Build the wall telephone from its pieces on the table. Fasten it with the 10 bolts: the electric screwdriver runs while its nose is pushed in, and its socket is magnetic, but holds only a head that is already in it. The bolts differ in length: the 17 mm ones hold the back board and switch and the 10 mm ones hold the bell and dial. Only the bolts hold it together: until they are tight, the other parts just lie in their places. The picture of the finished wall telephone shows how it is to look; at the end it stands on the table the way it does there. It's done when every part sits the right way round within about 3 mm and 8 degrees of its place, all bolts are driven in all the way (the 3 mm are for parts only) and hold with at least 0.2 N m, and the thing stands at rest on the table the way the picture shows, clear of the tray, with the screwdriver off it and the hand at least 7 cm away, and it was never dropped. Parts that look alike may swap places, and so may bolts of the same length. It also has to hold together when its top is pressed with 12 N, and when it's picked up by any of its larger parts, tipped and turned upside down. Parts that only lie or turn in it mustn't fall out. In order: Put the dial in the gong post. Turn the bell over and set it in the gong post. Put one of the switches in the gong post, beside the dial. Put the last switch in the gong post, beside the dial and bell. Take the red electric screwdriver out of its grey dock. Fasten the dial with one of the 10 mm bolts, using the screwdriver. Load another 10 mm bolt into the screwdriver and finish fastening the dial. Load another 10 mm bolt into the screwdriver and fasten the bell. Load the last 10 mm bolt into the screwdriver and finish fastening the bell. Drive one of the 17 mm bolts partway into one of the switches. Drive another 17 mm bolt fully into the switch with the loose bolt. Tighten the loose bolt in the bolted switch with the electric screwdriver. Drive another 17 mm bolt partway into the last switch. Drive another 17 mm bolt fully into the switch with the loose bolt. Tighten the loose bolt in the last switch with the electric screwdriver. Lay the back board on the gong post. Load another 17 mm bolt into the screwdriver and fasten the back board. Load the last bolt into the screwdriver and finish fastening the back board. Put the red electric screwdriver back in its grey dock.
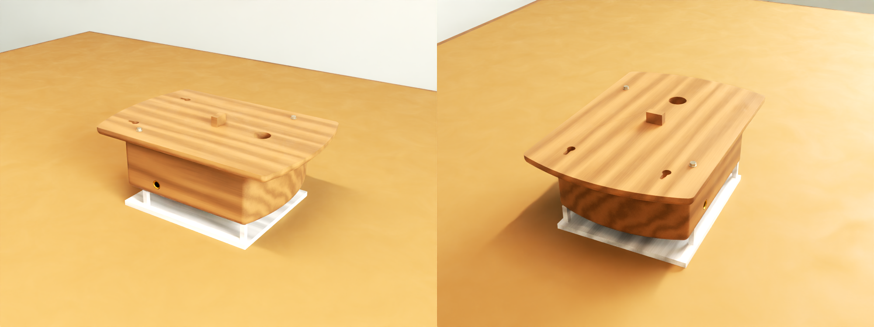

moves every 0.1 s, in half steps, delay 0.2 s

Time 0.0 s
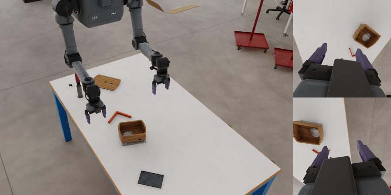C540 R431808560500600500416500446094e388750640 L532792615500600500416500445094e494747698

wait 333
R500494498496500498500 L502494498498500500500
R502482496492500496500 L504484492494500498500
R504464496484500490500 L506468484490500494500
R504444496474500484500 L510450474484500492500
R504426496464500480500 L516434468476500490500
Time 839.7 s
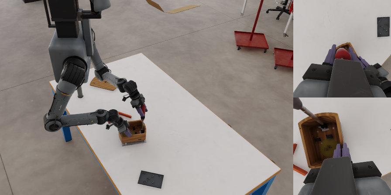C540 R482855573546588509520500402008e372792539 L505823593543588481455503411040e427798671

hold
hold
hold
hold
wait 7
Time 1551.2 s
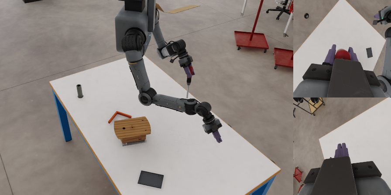C540 R616805519548577459413535464002e510776585 L583766629542578454446480418040e542778723

R499438499e499422504 L500436500e492424506
R500442500e497418506 L501440499e489420509
R500448500e496418507 L501446499e487422513
R500458500e496422507 L500456500e484426516
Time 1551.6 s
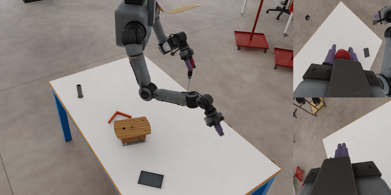C540 R616791519548577459413534464002e511766584 L583752629542578453446480418040e544767721

R500472500e494434508 L500470500e483438517
R499488501e494450508 L500484500e483456514
Re494470506 Le486474511
hold
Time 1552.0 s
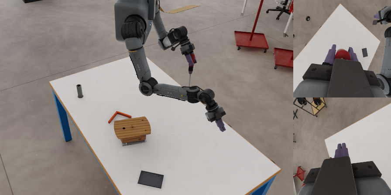C540 R616784519548577459413534464002e510756584 L583745629542578454446480418040e542757723

L500500500
hold
hold
hold
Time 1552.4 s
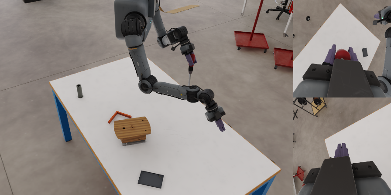C540 R615784519548577459413535464002e510755585 L583746629542578454446480418040e541756723

hold
B499499499
B495495494
B488487485
B480478475
B472471467
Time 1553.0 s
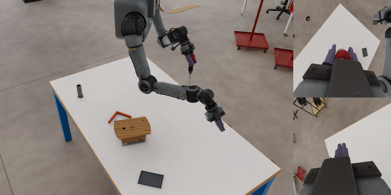C540 R612784517548577458413535465002e505755582 L581746627541578453445480419040e539756720

B466465460
B462461454
B458457449
B455455446
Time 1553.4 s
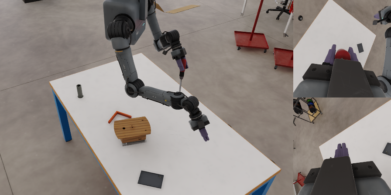C540 R578784493543577453410535475002e477755569 L559746606536578449437480425040e528756702

B455454445
B455455446
B457457449
B461461453
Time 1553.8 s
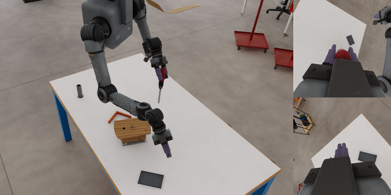C540 R522784465534577447407535490002e435755558 L523746580527578444425480437040e508756680

B466465459
B472471465
B478477473
B486485482
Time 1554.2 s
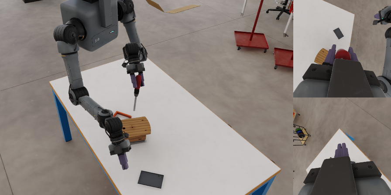C540 R473784450527577442406535503002e402755554 L489746563519578440417480448040e490756665

B494493492
hold
hold
hold
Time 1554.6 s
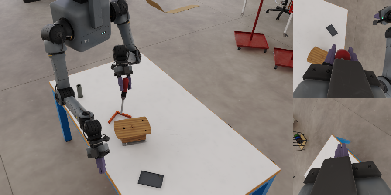C540 R456784446524577441406535507002e393755553 L478746559516578440415480452040e485756662

hold
hold
hold
hold
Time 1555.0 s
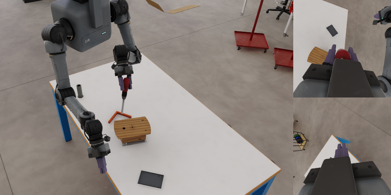C540 R457784446524577441406535507002e393755553 L479746559516578440415480452040e485756662

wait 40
R501502503 L500500500
R504506508502498501500 L500510500497502497500
R509516518506498502500 L501524503492504493500
R516528535509496505500 L501540503485508489500
R522540549511494506500 L504556501478510485500
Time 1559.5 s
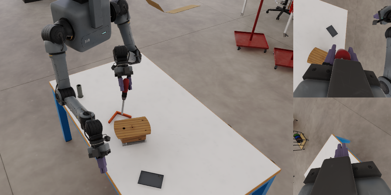C540 R458786448524579443406534507002e394755554 L479748559517576437414481454040e485757666

R526552563515492507500 L501570503473512481500
R531562573518490510500 L501578504469514478500
R535564576520490510500 L501580504469516478500e492500592
R533562574520492509500 L498580506469516478500
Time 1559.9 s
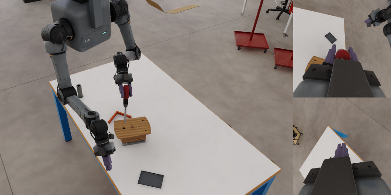C540 R464797462522586453404528505002e395757558 L479763559521559422408486465040e484759685

R533562574520492509500 L498582508469516478500
R535562574518490510500 L499584508469514478500
R538562573518490510500 L499584508467514477500
R535560570518490508500 L498584508467516477500
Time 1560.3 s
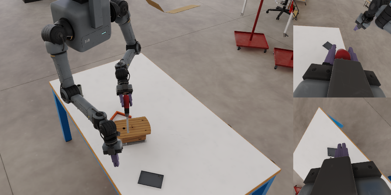C540 R472811479519593468402520501002e399757562 L479782560519535408403496478040e484758698

R533560574520490509500 L501582504469516478500
R533558575520490510500 L503578503471514478500
R531560573518490510500 L503572497474512481500
R530560572518490508500 L501562490480510485500
